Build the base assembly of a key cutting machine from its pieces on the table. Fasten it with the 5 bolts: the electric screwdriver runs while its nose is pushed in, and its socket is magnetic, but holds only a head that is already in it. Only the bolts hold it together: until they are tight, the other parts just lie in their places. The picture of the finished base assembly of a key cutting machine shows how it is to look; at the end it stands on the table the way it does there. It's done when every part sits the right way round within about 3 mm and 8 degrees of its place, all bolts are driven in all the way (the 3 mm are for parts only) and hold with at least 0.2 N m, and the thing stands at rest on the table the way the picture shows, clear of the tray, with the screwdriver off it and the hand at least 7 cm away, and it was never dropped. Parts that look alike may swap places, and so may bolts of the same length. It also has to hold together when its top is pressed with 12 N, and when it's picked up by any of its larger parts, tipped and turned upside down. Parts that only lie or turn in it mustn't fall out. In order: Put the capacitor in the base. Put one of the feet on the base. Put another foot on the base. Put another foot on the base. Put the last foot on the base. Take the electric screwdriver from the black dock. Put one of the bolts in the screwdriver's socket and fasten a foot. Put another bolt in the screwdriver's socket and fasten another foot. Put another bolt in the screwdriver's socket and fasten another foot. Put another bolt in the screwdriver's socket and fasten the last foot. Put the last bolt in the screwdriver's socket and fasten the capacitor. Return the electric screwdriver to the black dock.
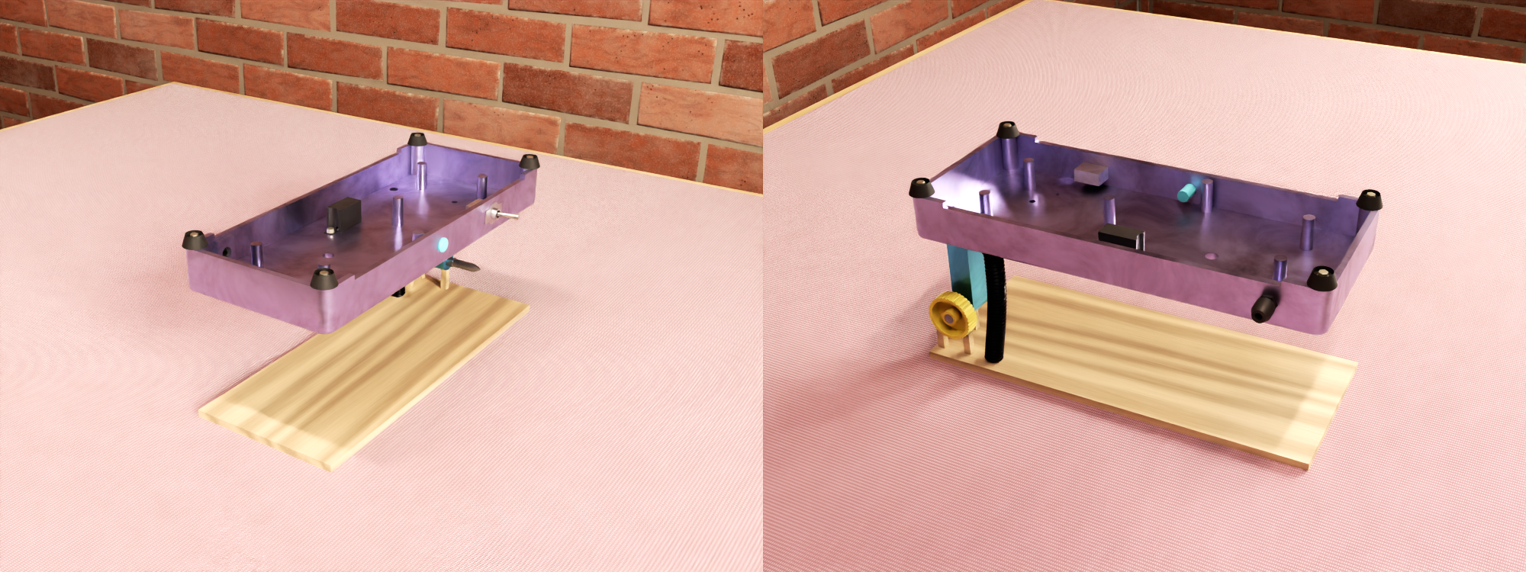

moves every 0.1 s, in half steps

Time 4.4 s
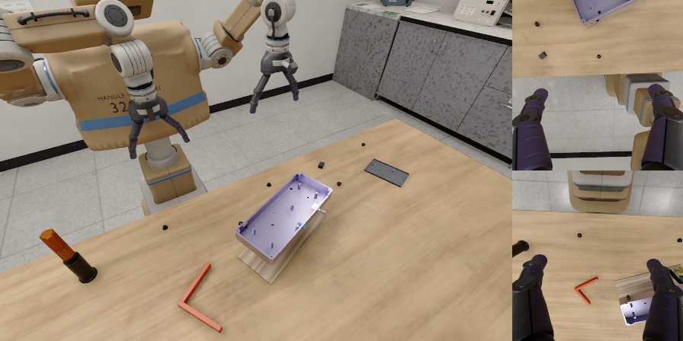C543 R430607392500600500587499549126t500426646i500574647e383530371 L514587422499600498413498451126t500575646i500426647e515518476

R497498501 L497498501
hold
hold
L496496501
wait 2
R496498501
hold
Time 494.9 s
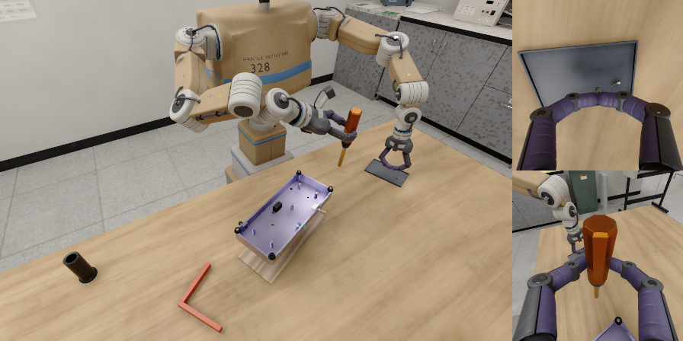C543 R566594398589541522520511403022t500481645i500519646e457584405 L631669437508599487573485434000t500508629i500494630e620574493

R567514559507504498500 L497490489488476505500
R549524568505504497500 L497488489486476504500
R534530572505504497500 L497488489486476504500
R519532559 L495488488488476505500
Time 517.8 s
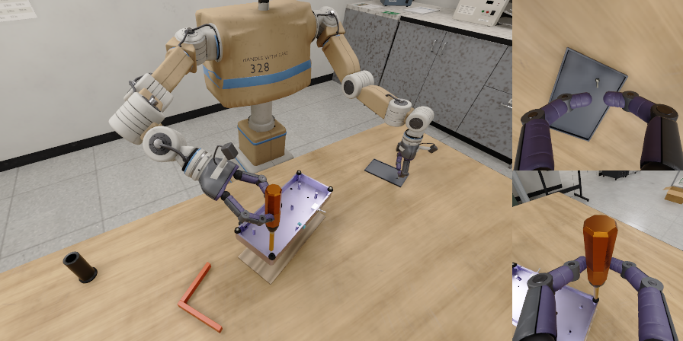C543 R509597330584545469465500406022t500481645i500519646e430572403 L637668432507600496475498403013t500515630i500486631e596605490

hold
hold
hold
hold
hold
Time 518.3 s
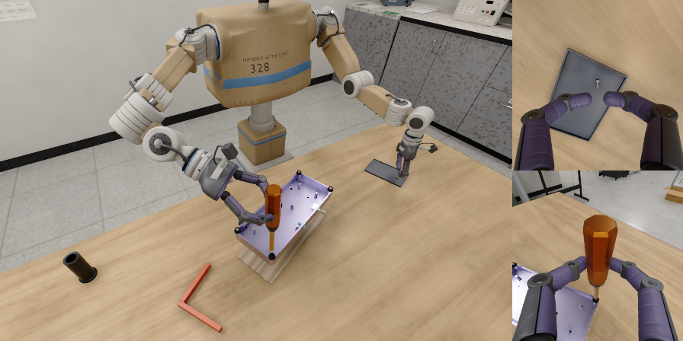C543 R509597330584545469465500406022t500481645i500519646e430572403 L637668432507600496475498403013t500515630i500486631e597605490

hold
hold
hold
hold
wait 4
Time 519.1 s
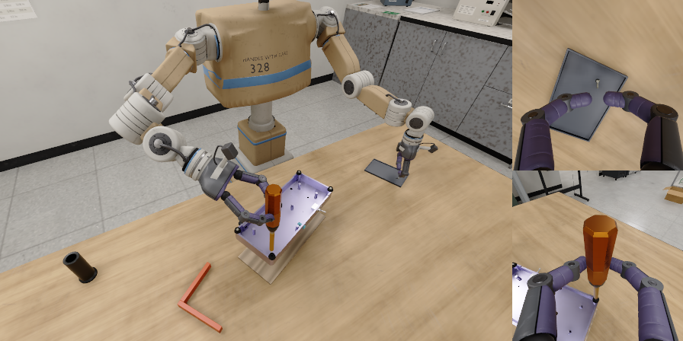C543 R509597330584545469465500406022t500481645i500519646e430572403 L637668432507600496475498403013t500515630i500486631e597605490

hold
hold
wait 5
R500496506
R502500507
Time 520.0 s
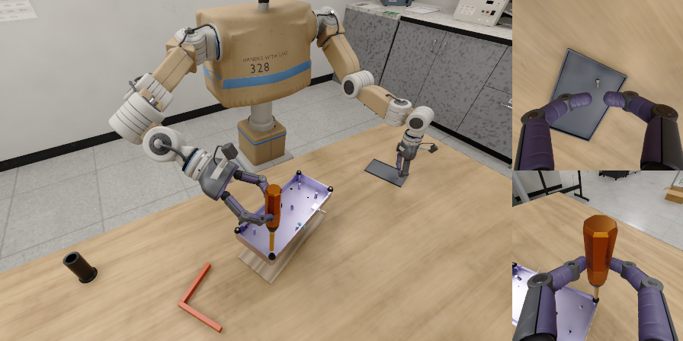C543 R509597330584545469465500406022t500481645i500519646e430572403 L637668432507600496475498403013t500515630i500486631e597605490

R504504506499500502500
R504508506
R504508506
R502506507
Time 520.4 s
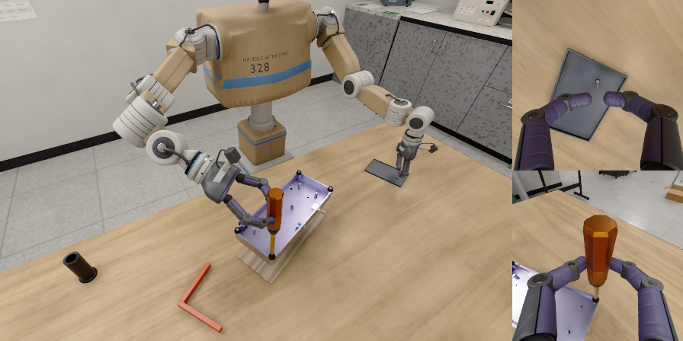C543 R510600330583545469465500406022t500481645i500519646e431573403 L637668432507600496475498403013t500515630i500486631e597605490

R500502506
hold
hold
R500496506
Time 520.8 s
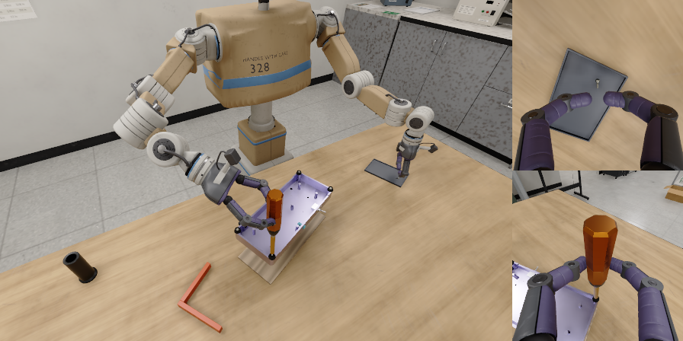C543 R509601330583545469465500406022t500481645i500519646e431574403 L637668432507600496475498403013t500515630i500486631e597605490

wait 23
R502496507
hold
R502498507
R500498506
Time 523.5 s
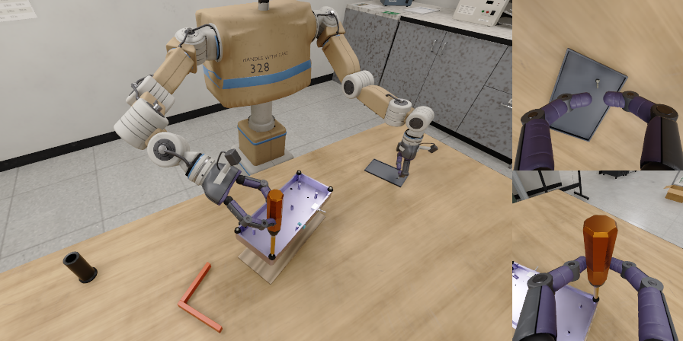C543 R510601330583545469465500406022t500481645i500519646e431574403 L637668432507600496475498403013t500515630i500486631e597605490

R500498506
R500498506
R500498506
hold
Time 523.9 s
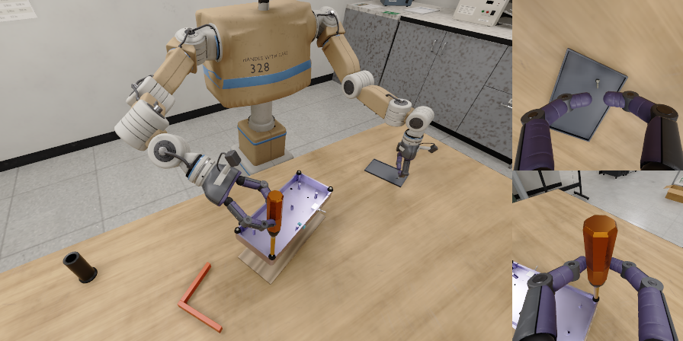C543 R510602330583545469465499406022t500481645i500519646e431574403 L637668432507600496475498403013t500515630i500486631e597605490

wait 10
R500496506
R498496508
hold
hold
hold
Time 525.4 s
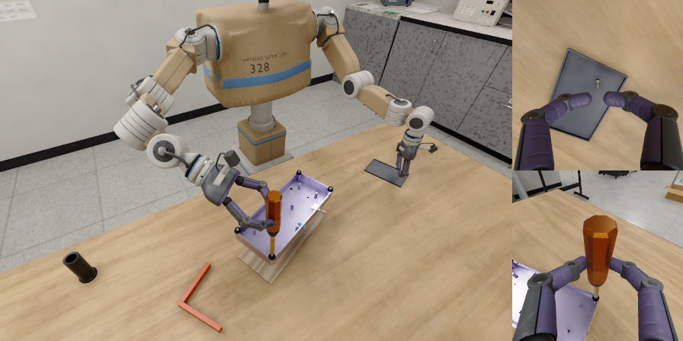C543 R509602330583545469465500406022t500481645i500519646e431575403 L637668432507600496475498403013t500515630i500486631e597605490

R503498505
R503500505
hold
R500498506
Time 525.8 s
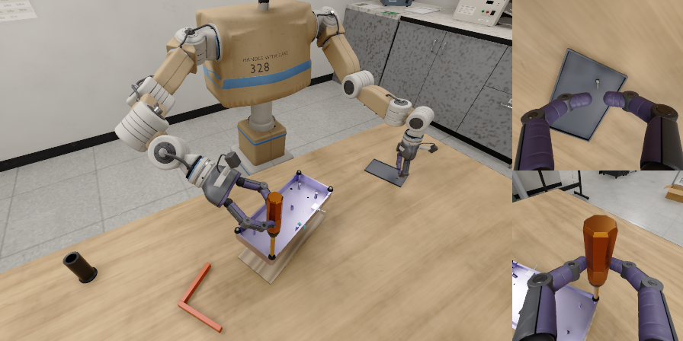C543 R509602330583545469465500406022t500481645i500519646e431575403 L637668432507600496475498403013t500515630i500486631e597605490

R500498506
R500500506
R500500506
hold
hold
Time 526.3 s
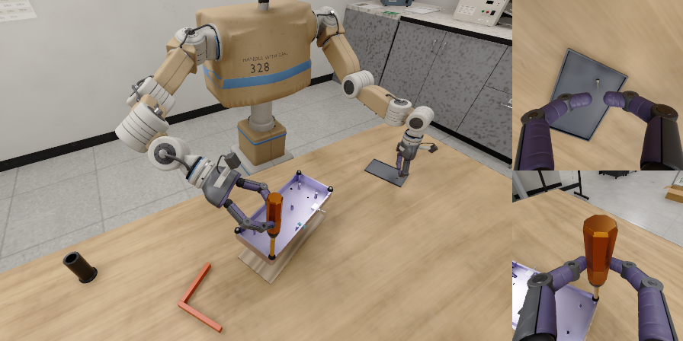C543 R509603330584545469465499406022t500481645i500519646e431575403 L637668432507600496475498403013t500515630i500486631e597605490

hold
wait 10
R502496507
R500494506
R498492506
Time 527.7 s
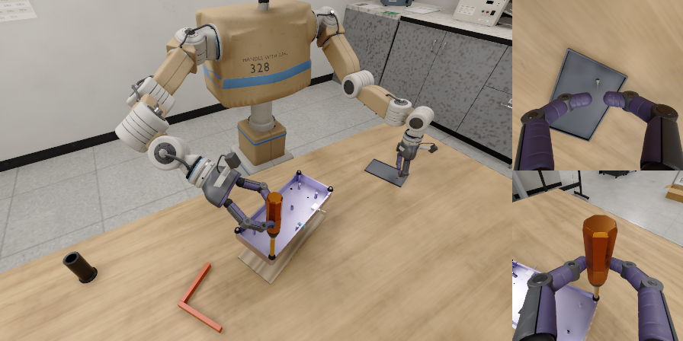C543 R509603330583545469465500406022t500481645i500519646e431575403 L637668432507600496475498403013t500515630i500486631e597605490

R498492506498502499500
R499492508
R499492508
hold
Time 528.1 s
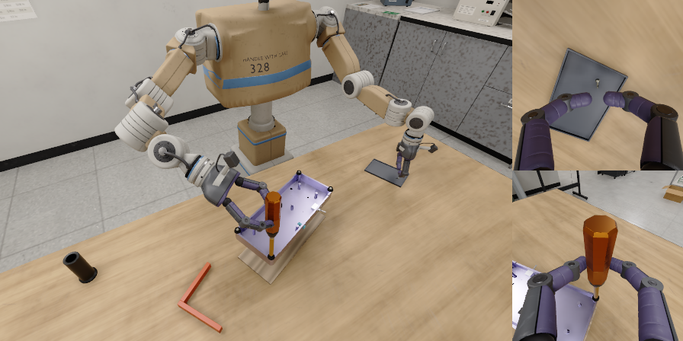C543 R509602330583545468464499407022t500481645i500519646e430576404 L637668432507600496475498403013t500515630i500486631e597605490

R503494505
R504496506
R503498505
hold
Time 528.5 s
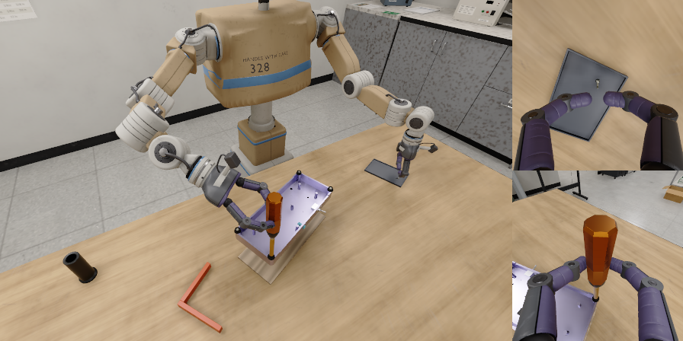C543 R509603330583545468464499407022t500481645i500519646e430576404 L637668432507600496475498403013t500515630i500486631e597605490

R500498506
R500498506
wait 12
R500494506
R503492505
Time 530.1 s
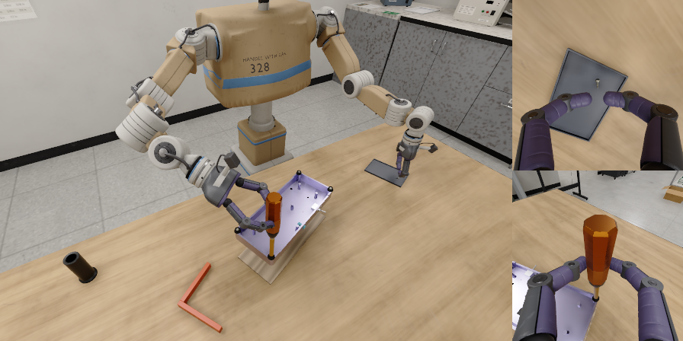C543 R509603330583545468464499407022t500481645i500519646e430576404 L637668432507600496475498403013t500515630i500486631e597605490

hold
R504492506
hold
hold
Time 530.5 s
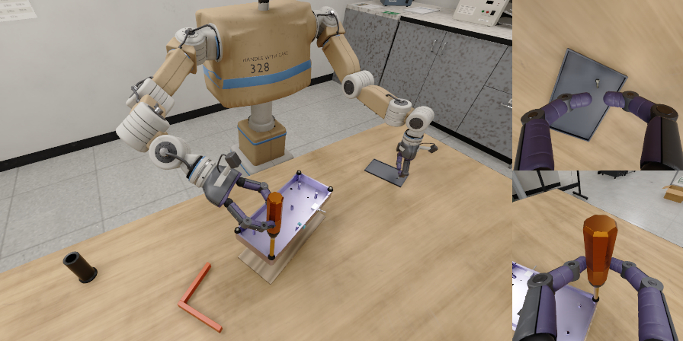C543 R510603330583545468464499407022t500481645i500519646e430576404 L637668432507600496475498403013t500515630i500486631e597605490

hold
R498496506
hold
R500498506
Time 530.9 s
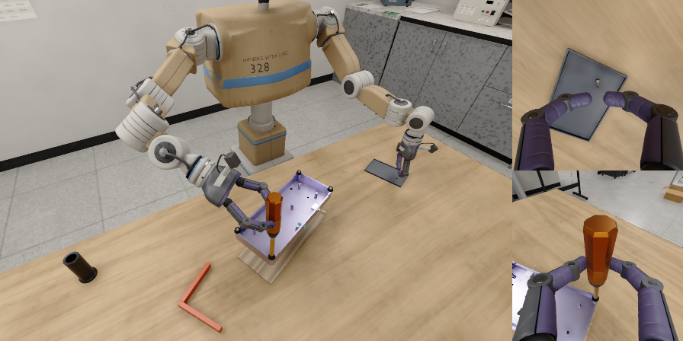C543 R509603330583545468464499407022t500481645i500519646e430576404 L637668432507600496475498403013t500515630i500486631e597605490

R502500507
hold
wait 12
R500496506
R500494506
